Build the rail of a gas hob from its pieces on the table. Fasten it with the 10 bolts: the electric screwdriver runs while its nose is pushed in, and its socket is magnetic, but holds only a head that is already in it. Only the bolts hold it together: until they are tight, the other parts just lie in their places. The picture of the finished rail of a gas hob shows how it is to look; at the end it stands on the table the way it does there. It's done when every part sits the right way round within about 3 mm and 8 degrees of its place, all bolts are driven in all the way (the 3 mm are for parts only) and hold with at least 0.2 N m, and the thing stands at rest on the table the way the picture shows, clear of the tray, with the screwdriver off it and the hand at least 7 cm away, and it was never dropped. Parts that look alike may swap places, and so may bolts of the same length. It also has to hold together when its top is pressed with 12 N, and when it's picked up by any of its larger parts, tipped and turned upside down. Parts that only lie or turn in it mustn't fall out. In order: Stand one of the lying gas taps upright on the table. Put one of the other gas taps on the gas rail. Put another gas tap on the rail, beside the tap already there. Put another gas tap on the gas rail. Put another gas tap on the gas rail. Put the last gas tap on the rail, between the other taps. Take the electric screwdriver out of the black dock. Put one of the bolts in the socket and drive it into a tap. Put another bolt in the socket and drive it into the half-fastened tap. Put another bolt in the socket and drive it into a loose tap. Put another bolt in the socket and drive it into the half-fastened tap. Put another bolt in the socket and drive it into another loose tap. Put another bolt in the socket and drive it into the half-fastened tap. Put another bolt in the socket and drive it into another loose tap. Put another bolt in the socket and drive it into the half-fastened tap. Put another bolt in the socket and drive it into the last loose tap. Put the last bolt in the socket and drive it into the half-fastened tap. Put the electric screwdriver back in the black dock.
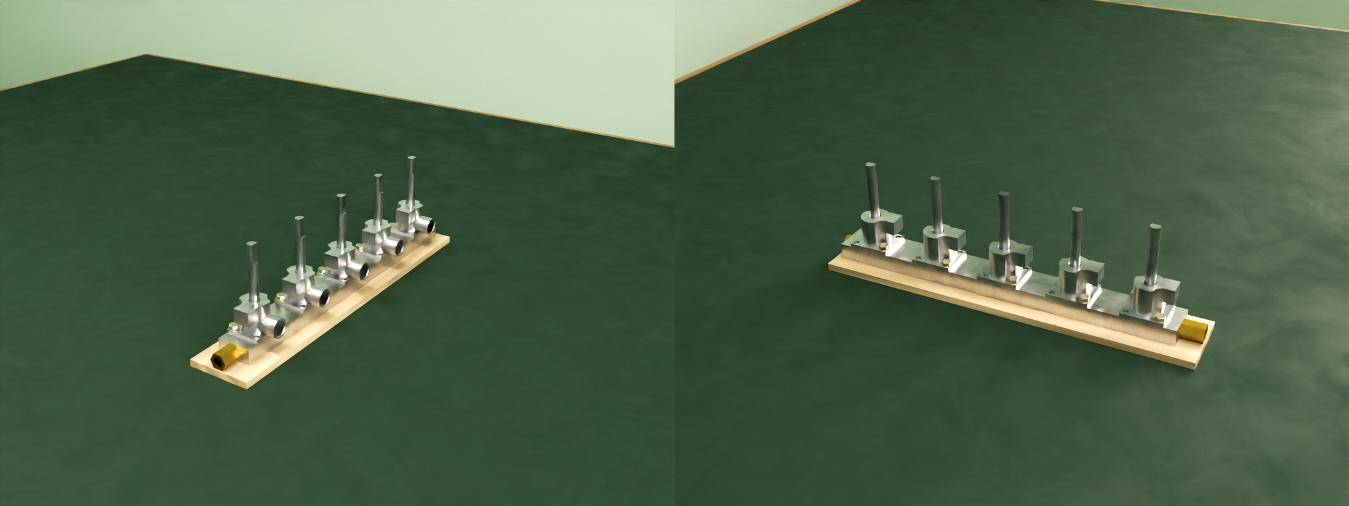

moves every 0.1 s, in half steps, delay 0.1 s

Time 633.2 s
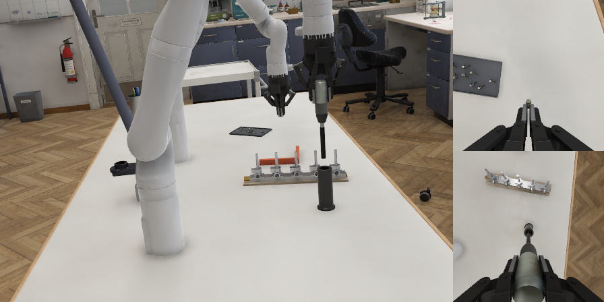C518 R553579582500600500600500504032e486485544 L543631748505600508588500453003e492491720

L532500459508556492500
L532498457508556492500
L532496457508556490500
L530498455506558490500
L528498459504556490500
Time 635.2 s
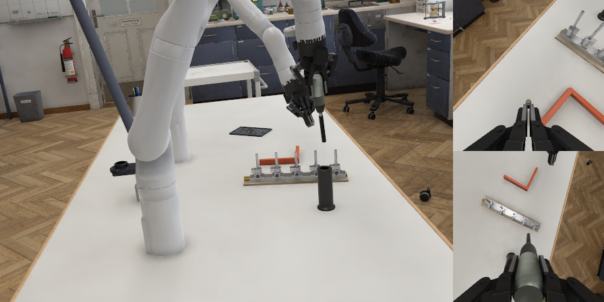C518 R555581616511596525592481535032e489486545 L561628696526587459415501447003e491507764

R505504608525468489500 L499498444488558497500
R503506604524468491500 L499498446488554497500
R506510592522470495500 L497498446488550499500
R506514580520474497500 L494500452490544500500
R505516568516480497500 L496502462492536502500
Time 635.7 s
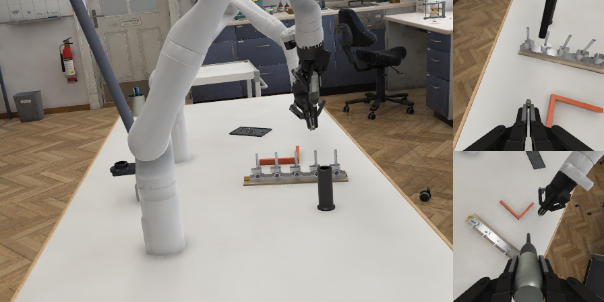C518 R556583641507589546578467553032e502493546 L560627682505582443400500493003e503527775

R504516552512486497500 L497502474494528502500
R504516534506492498500 L497500480496518502500
R507514518504496500500 L497500488498510500500
R502510510502498500500 L498500494
R500504504
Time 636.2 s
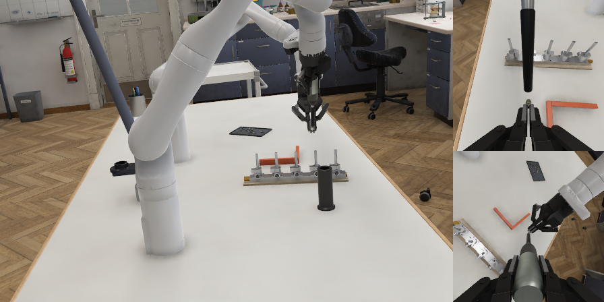C518 R557588650504586551573463557032e509497548 L559627678495580440400500508003e509534775

R500500502
hold
hold
hold
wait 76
R500502506
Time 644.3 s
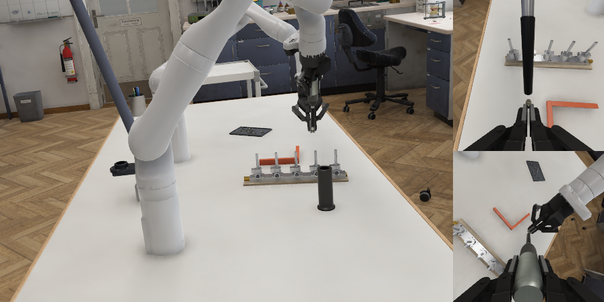C518 R557588650504586551573463557032e509497549 L559627678495580440400500508003e509534775

R500506510
R499512512
R502512508
R500510506 L500498500
R498504504
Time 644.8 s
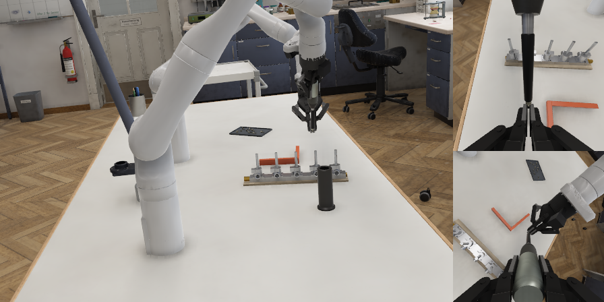C518 R557591652504586551573463557032e511498550 L559627678495580440400500508003e509534775

R498500504
hold
R498500502
R498502498
R500504498
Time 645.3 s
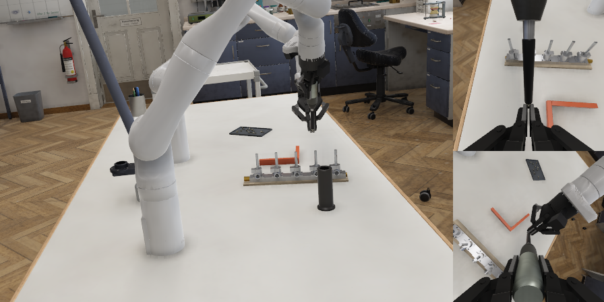C518 R557591653505586551573462557032e510498551 L559627678495580440400500508003e509534775

R504504498
R504502502
R502498504
R498498506
R494500504
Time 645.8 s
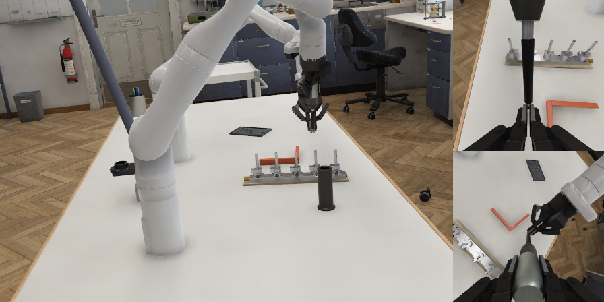C518 R558591653504586551573463557032e511499551 L559627678495580440400500508003e509534775

R496502500
R500504500
R502504500
hold
hold
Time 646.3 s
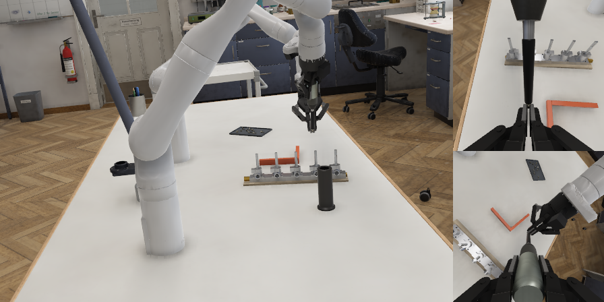C518 R557591653504586551573462557032e511498551 L559627678495580440400500508003e509534775

hold
Re510508492
hold
hold
hold
hold
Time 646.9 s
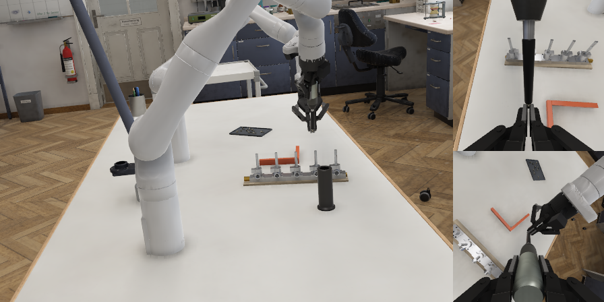C518 R557591653504586551573462557032e512499550 L559627678495580440400500508003e509534775

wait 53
R500506504
R500508506
R500510506
R500510506
hold
hold
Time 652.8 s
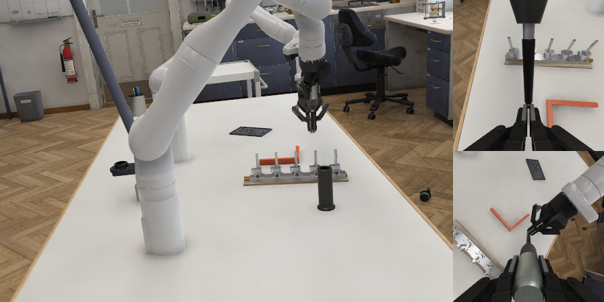C518 R557592654504586551573462557032e513500550 L559628678495580441400500508003e509534775

hold
R500502502
R500498500
R500496498
hold
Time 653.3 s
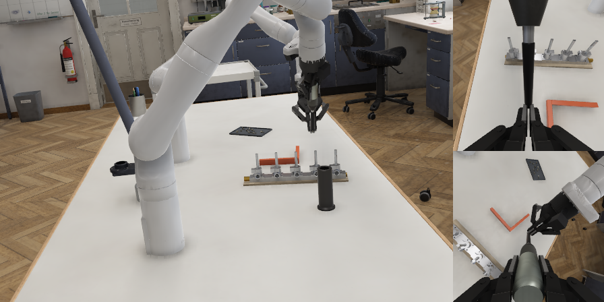C518 R557592653504586551573463557032e512500550 L559627678495580440400500508002e509534775

hold
R500500502
hold
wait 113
L500500498500500500514
L500500498500500500508
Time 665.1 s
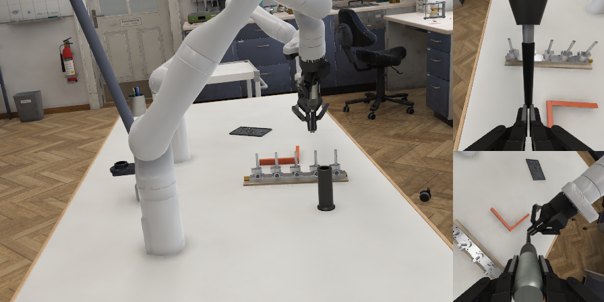C518 R557592653504586551573463557032e512500550 L559627678495580440400500508002e509534775

hold
hold
hold
hold
hold
hold
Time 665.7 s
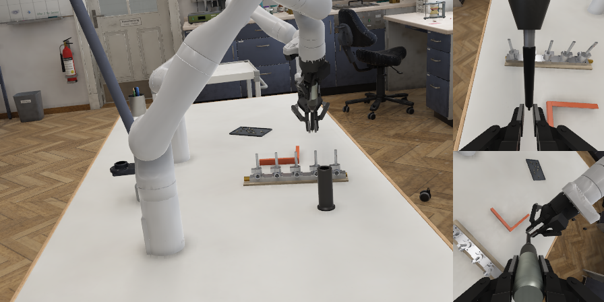C518 R557592654504586551573463557032e513500550 L559627677495580440400500508014e509534775

hold
R500494498 L500498504
R500492494 L500494506
R498484490 L499486514
R495480484498500500500 L497482522502502500500e485496513
R491476478492502502500 L490484536504502500500
R487476469484502503500 L482488545508500500500
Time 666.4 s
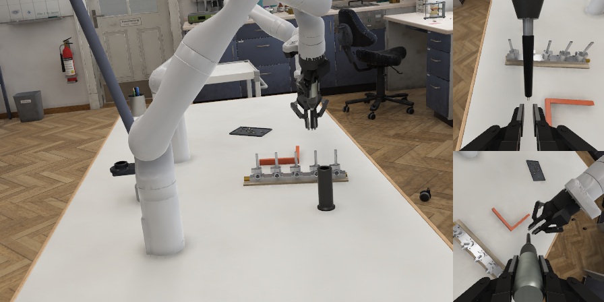C518 R557589651504587550573463557032e510497549 L559624681495581441400500508014e506533777

R480476463476502503500 L473492559512500499500
R474474459472502503500 L465498568516502499495
R468480456466500504500 L456506578520502499500
R468486452460500504500 L450510582522502499500
R466496456462498502500 L446516586522502499500
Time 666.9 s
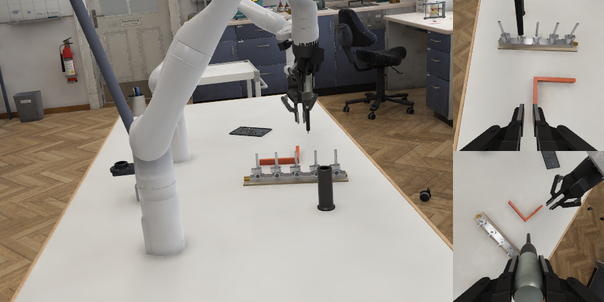C518 R551583640502596527575481563032e503494557 L550624698496588453400500509008e493522779

R468504460466498502500 L448520590522502497500
R474520467472498503500 L450520586522502497500
R479532475478498501500 L450518586524502499500
R485546485486498501500 L446516586524502499500
R490550494 L444516585524502497500e444464491
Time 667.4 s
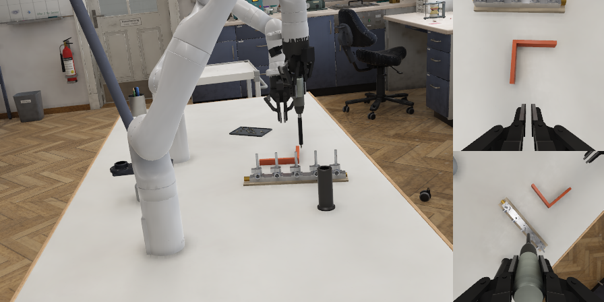C518 R544587632500600502574499567032e502495565 L536629721497596471401500511008e478511779

R496552498498500500500 L444518585524502497500
R500544500 L446520588524502497500
R500534500 L448518590524502497500
R502524500 L448516588524502497500
R502514498 L450514586522502497500
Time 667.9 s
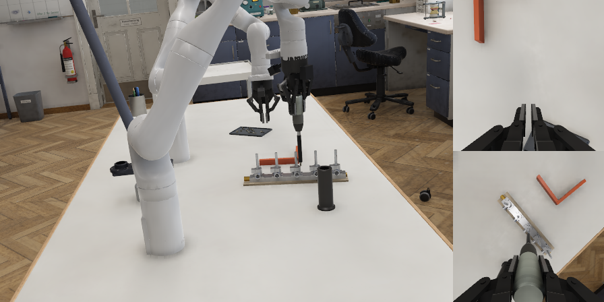C518 R543599631500600500574500567032e505497566 L521634745499600492401500513008e465503775

R500508498 L448516586522502497500
L448516588524502497500
L446514586524502497500e471478479
L450512578522502497500
L457514570520502497500
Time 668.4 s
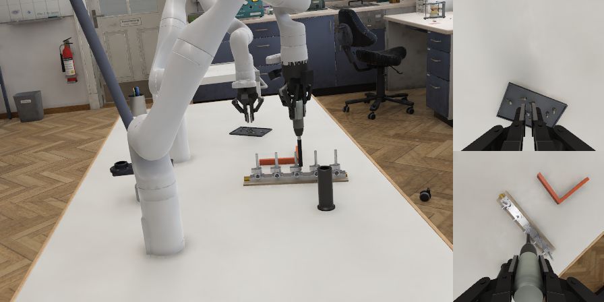C518 R543601631500600500574500567032e505497566 L507638767501599513401500515008e457498770

L467512557518502497500
L472510547514500499500
L483506531510500498500
L491504522506500498500
L498500510
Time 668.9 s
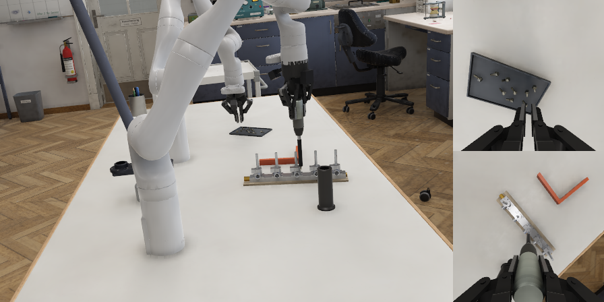C518 R543601631500600500574500567032e505497566 L499641780504597525401500515008e456496768

L500500504502500500500
hold
hold
hold
hold
hold
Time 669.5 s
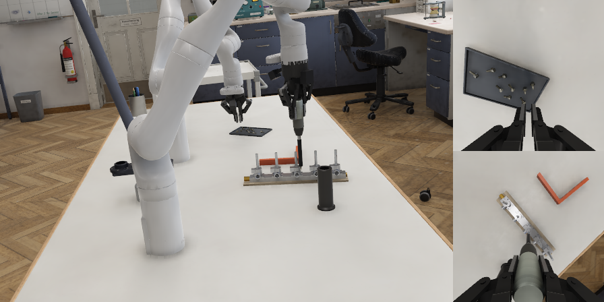C518 R543601631500600500574500567032e505497566 L499641781504597526401500515008e457496768

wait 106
R500504502 L504506502
R500510504 L506516504
R500514502 L508528500
R500510500 L506534498
R500506500 L504532496
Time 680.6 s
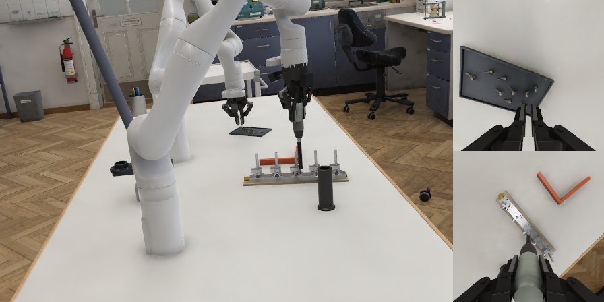C518 R543604631500600500574500567032e506497567 L501646781503597525401499515008e461500772

R500506500 L502526498
R500504500 L502516498
R500502500 L500508500500500500492
R500500500
R500502500
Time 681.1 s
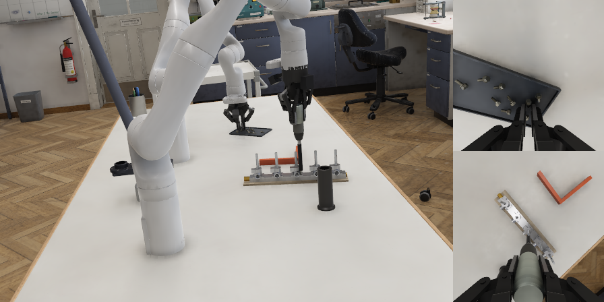C518 R543605631500600500574500567032e506498567 L501650781503597526401499515008e465503775

R500502500
R500502500 L500498498
R500502500
R500502500 L500502500
L500504502
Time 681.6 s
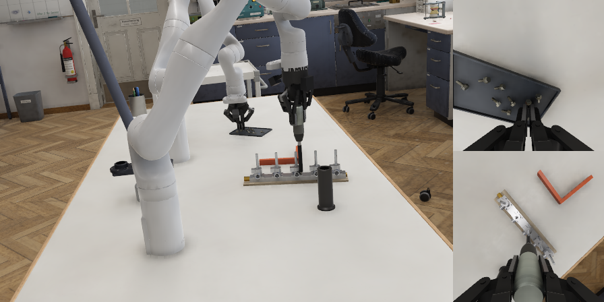C518 R543606631500600500574500567032e507498567 L501650780503597526401499515003e465503775

R500500500 L500502502
L500494502
L500482502
L502466500
L502456500
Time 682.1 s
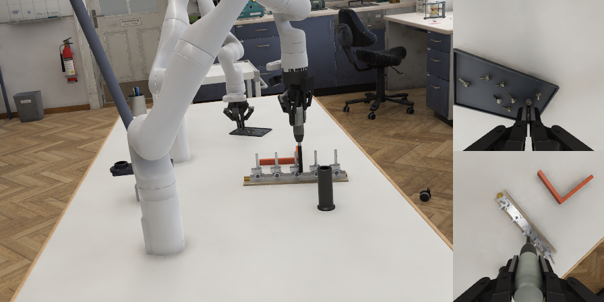C518 R543606631500600500574500567032e507498567 L501646781504597526401500516003e462500772

L500462500500500500500
L500474500
L498488500
hold
L500500500
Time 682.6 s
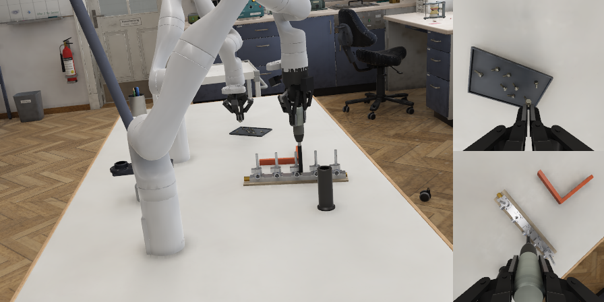C518 R543606631500600500574500567032e507498567 L501640781504597526401500516003e458496767

hold
Le543474442
hold
hold
hold
hold
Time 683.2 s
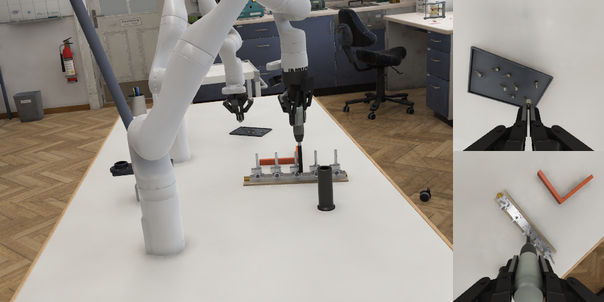C518 R543606631500600500574500567032e507498567 L501640781504597526401500516003e463492760

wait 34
R500502500
R500506500
R500508500
R500508500
R500510500
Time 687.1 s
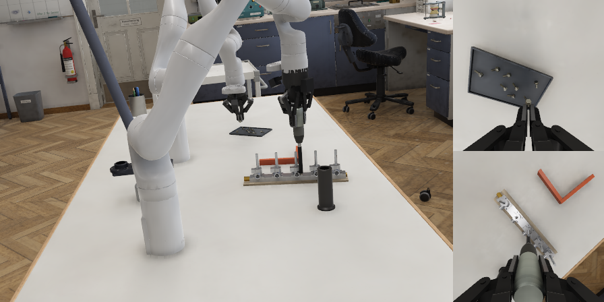C518 R543607631500600500574500567032e507498567 L501640781504597526401500516003e463492760

R500510500500500500500
R500510500
R500512500
hold
hold
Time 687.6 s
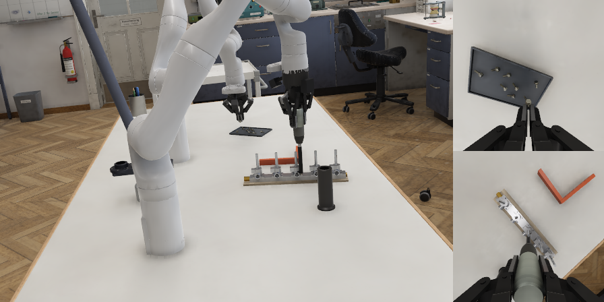C518 R543608632500600500574500567032e508499568 L501640781504597526401500516003e463492760

R500512498
hold
hold
R498512500
hold
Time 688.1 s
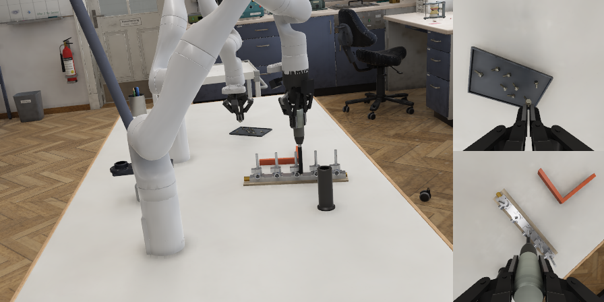C518 R543608632500600500574500567032e508499568 L501640781504597526401500516003e463492760

hold
hold
hold
R500512498
hold
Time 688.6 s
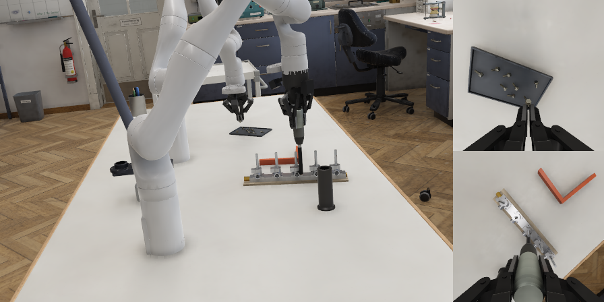C518 R543608632500600500574500567032e508499568 L501640781504597526401500516003e463492760

hold
hold
hold
hold
R500512500
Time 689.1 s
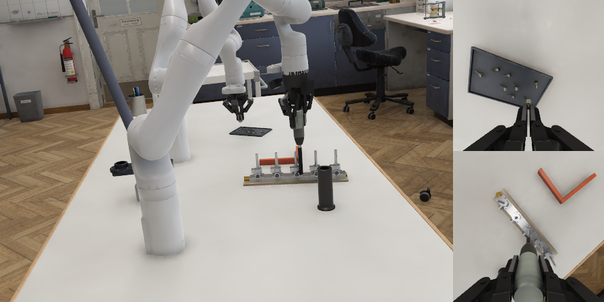C518 R543608632500600500574500567032e508499568 L501640781504597526401500516003e463492760

hold
hold
hold
hold
hold
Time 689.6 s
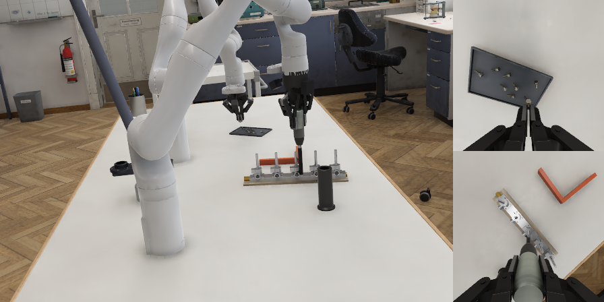C518 R543609632500600500574500567032e508499568 L501640781504597526401500516003e463492760

R498512498
hold
hold
R500510500
R500512500
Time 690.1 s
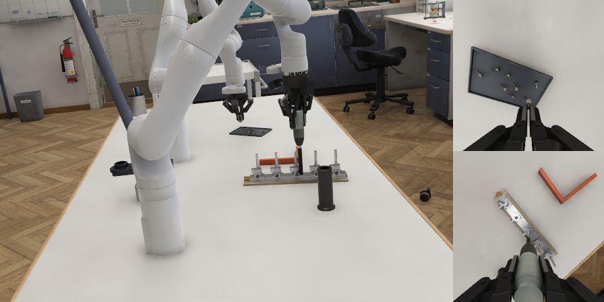C518 R543609632500600500573500568032e508499568 L501640781504597526401500516003e463492760

hold
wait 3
R500512498
hold
hold
hold
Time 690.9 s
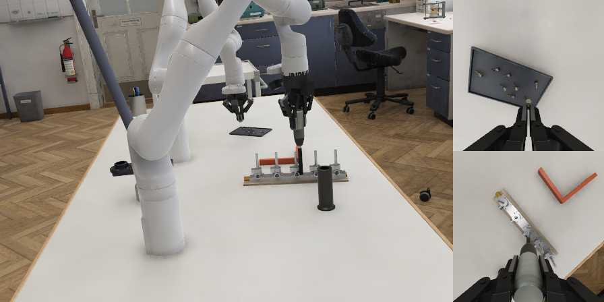C518 R543609632500600500574500567032e508499568 L501640781504597526401500516003e463492760

hold
Re494498510
hold
hold
hold
hold
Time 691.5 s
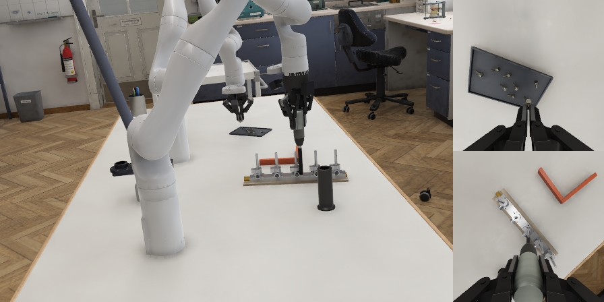C518 R543609632500600500574500567032e507498569 L501640781504597526401500516003e463492760

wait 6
R500506500
R500488500
R500476500
R498482500
R500486500
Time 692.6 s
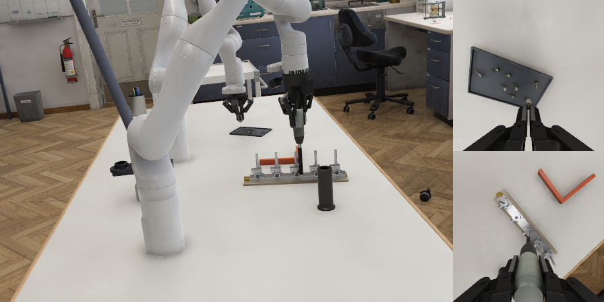C518 R543606632500600500574500567032e506497568 L501640781504597526401500516003e463492760

hold
hold
hold
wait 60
L502500494
L507500488498500500500
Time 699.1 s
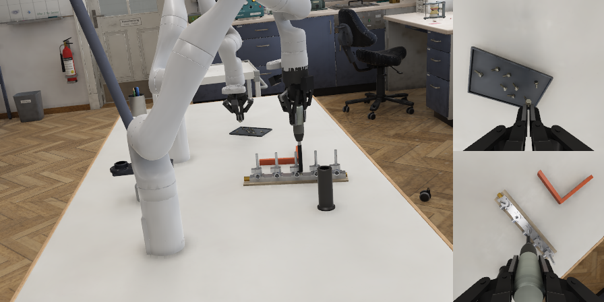C518 R543606631500600500574500567032e506497568 L501640780504597526401500515003e463492760

L513496475494500502500
L522494463490498502500
L531494447488498501500
L539494436486498503500
L544494424482500503500
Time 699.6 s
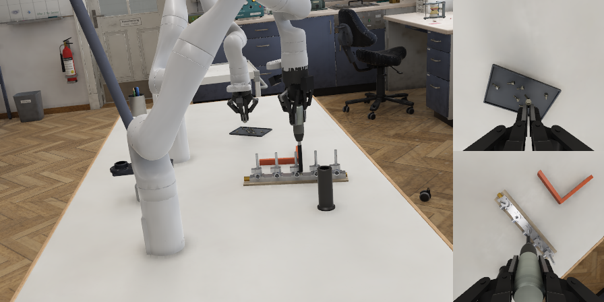C518 R543606631500600500574500567032e506497568 L508639769502598517401500514003e465493760

L546492418480498503500
R500496500 L546490414480498503500
R500490500 L550490412478498503500
R500478502 L550492410478498503500
R500468502 L552492408478498503500
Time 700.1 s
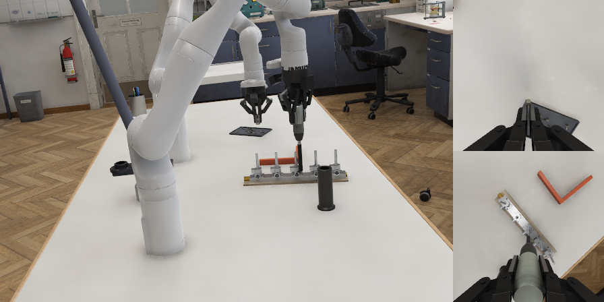C518 R543604632500600500574500567032e505497568 L520636746500600499401500513003e471497764

R500452500 L554490408480498503500e543532522
R500438500 L556488411480498503500
R502428502 L554488410478498503500
R504428504502500500500 L552490408478500501500
R508436508508500500500 L552492410478498501500
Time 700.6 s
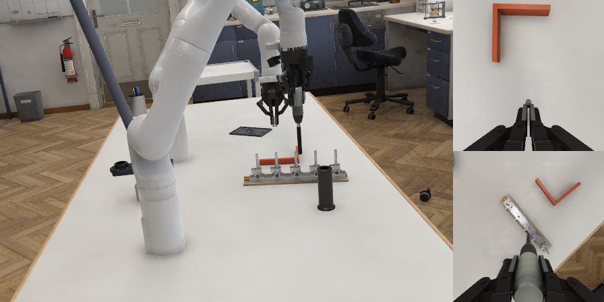C518 R543588632500600501574499567032e501494566 L535633722497598481401500512003e483505768

R513444513514502499500 L554492410480498501500
R521462521522502499500 L552492412480498503500
R525478529528502499500 L548490410480498503500
R530500533534502500500 L546488412478498501500
R532510540538500498500 L546486410478498501500
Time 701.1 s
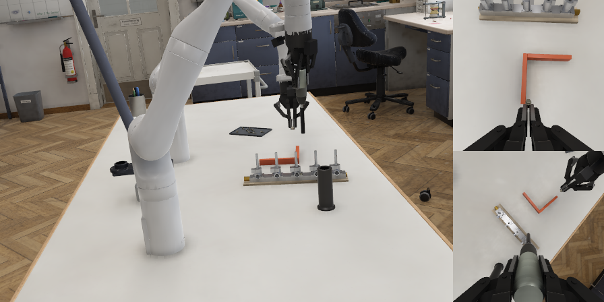C518 R549580638501598522575485564032e501492559 L548630699496593463400499510003e497515768

R532518542538500496500 L544486414480498501500
R530520541536500496500 L538490422482498501500
R524524537528500495500 L533492437484498499500
R521522531522498497500 L528494451488498499500
R513520525516498499500 L520496465492498500500
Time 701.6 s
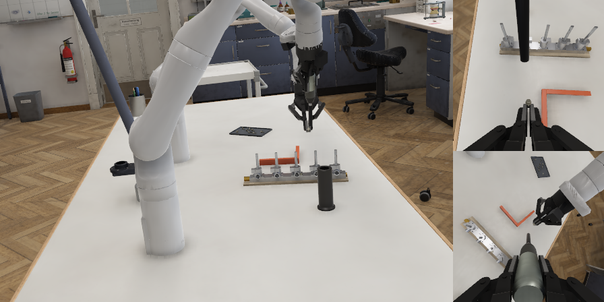C518 R556585648504588548574465558032e506495550 L558628680496586449400500508003e508523766

R509520514 L509498478494500500500
R506516510504500498500 L506498492
R502512506
R502506504 L500500500
hold
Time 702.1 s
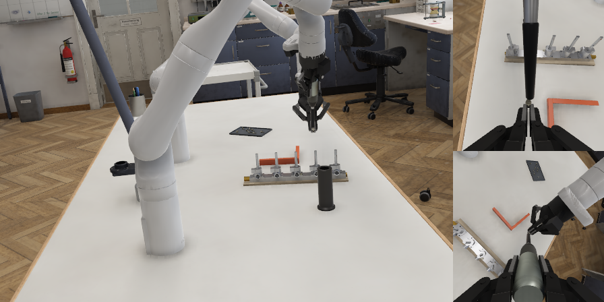C518 R557589651504586551573462557032e509497550 L560627677496585447400500508003e509525766

hold
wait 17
L500498500
hold
hold
hold
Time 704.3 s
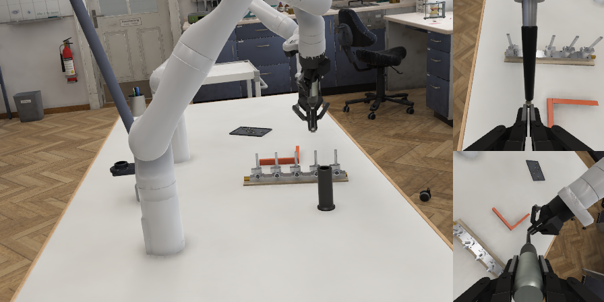C518 R557589651504586551573463557032e509497550 L560627677496585447400500508003e509524766

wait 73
R502500500
R502502500
R502504502
R502506504
R502506504
R502504504
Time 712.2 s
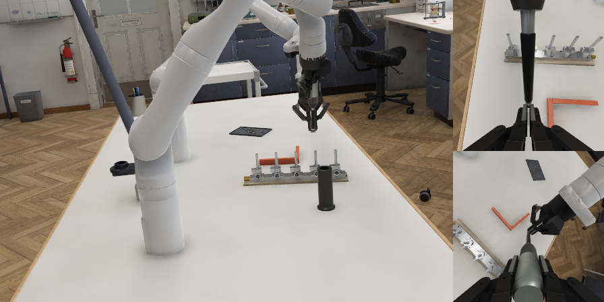C518 R558590652504586551573463557032e510498550 L560627677496585447400500508003e509524766

R500502504
hold
R498500502
R498500500 L500500500
R498502498
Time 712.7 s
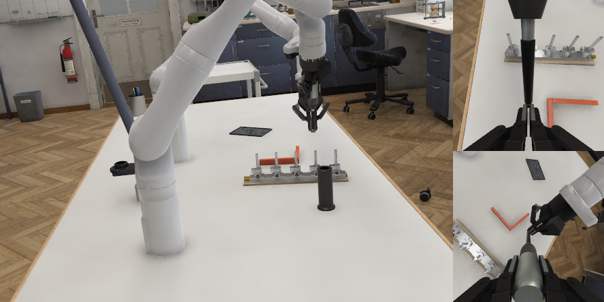C518 R558591652505586551573462557032e510498551 L560627677496585447400500508003e509524766

R502502496
R504502498
R504500502
R502498504
R496498504
